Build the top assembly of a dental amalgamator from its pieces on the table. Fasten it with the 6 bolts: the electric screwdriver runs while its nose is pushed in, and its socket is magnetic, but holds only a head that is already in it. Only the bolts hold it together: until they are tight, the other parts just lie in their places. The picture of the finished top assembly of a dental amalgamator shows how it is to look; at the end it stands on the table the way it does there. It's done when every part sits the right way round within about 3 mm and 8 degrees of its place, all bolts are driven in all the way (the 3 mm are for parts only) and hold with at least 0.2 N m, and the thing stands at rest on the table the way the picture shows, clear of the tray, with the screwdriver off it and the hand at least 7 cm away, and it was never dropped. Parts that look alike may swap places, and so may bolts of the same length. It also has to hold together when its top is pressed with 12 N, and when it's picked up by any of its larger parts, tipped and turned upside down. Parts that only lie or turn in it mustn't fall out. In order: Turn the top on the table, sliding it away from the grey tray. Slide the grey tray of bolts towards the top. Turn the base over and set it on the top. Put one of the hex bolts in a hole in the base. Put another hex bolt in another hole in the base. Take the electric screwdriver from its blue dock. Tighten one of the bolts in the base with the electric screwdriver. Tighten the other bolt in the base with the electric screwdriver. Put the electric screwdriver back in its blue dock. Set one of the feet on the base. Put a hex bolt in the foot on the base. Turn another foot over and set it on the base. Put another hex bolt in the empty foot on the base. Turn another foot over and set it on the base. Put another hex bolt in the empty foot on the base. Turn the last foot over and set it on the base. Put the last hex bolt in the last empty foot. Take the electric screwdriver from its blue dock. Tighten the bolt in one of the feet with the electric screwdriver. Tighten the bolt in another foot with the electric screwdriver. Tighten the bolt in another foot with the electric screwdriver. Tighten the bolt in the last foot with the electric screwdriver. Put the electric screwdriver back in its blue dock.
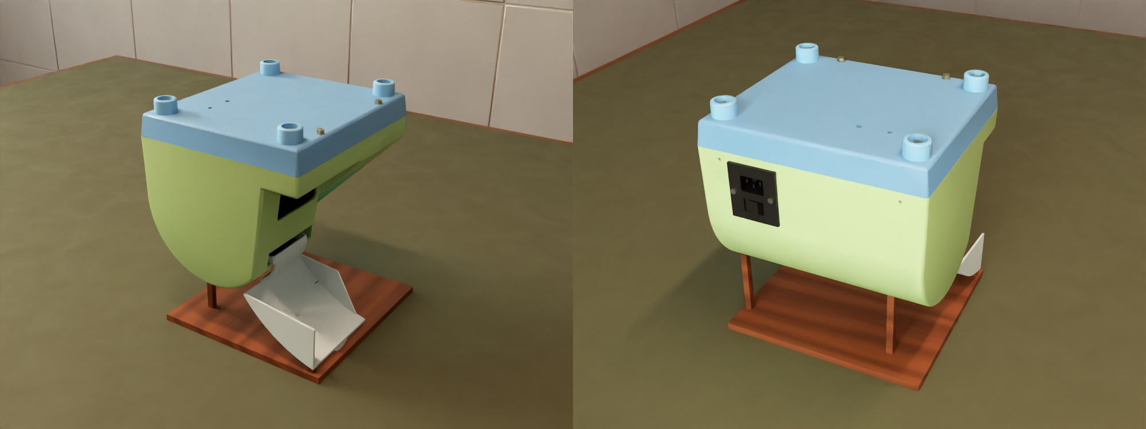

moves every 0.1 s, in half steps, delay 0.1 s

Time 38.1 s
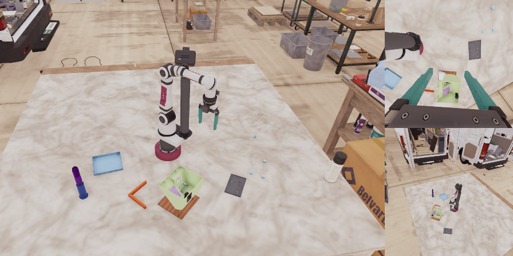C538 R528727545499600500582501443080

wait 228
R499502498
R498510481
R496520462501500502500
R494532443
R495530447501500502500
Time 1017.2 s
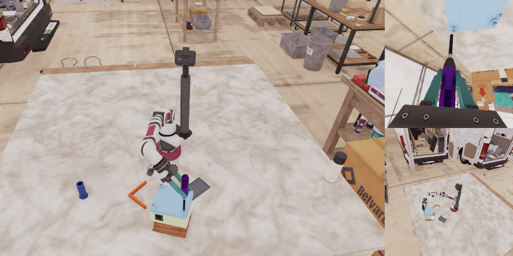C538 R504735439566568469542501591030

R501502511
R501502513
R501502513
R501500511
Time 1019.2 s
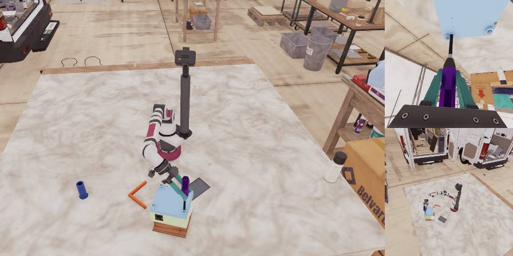C538 R504742443566568469542501591030

hold
R500496500
R501490502
R500480504
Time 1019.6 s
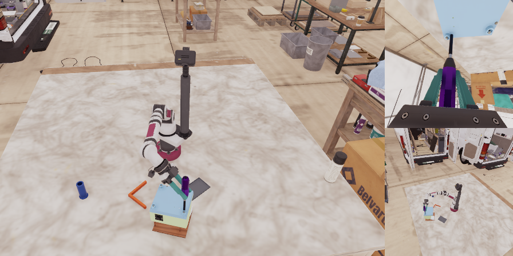C538 R504742443566568469542501591030

R499476503
R499476498
R501482493
R502486490
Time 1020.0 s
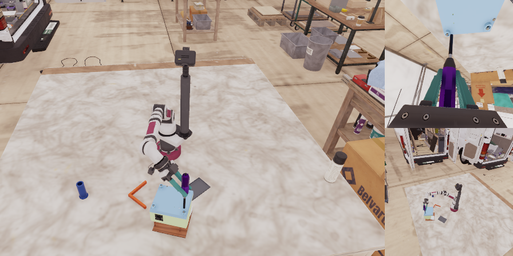C538 R504737443566568469542501591030

R499490489
R498492490
R498494492
R498494492
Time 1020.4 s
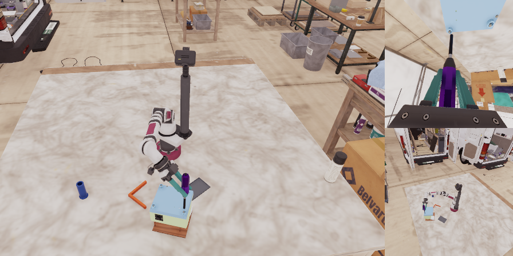C538 R504735441566568469542501591030

R498494492
R501496493
R501496497
hold
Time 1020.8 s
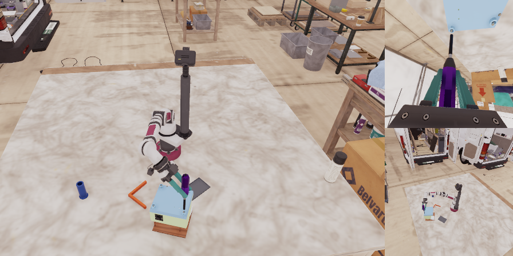C538 R505735440566568469542501591030

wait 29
R500500500
R499508498
R499518498
R497518499
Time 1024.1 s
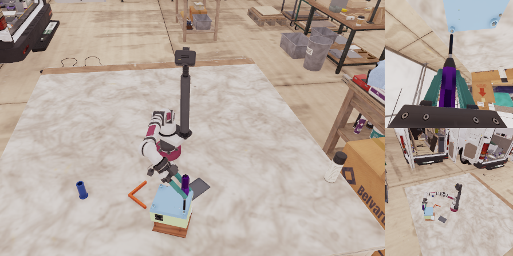C538 R504736439566568469542501591030

R497514499
R498508501
R500504500
R500502500
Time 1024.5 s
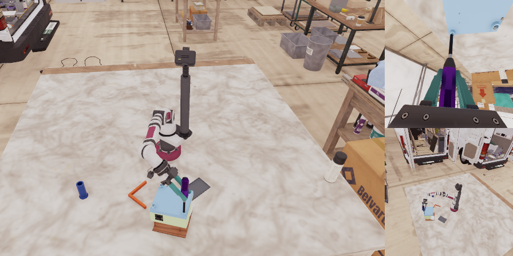C538 R504739439566568469542501591030

R500502500
hold
R500500500
hold
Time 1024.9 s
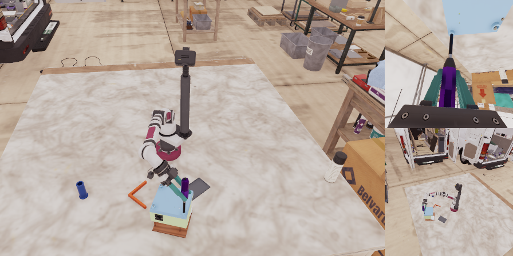C538 R504740439566568469542501591030

R501500502
hold
hold
hold
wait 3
